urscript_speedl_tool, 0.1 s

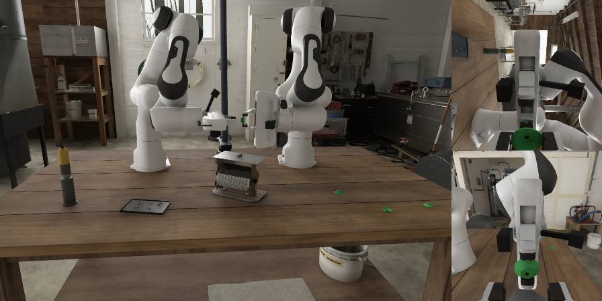R 28 186 1077, 99 2 10, 10 0 -99, 40. L 72 185 1080, -100 0 -9, 0 -100 0, 29. Camera 473, 0 27 96, 100 -1 0

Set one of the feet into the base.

speedl(in_tool([-0.025, 0.023, -0.170, 0.54, -0.84, -0.10]), a=5) # right
rq_move(116) # right
speedl(in_tool([0.002, -0.005, -0.045, 0.08, 0.00, -0.01]), a=5) # left
rq_move(196) # left
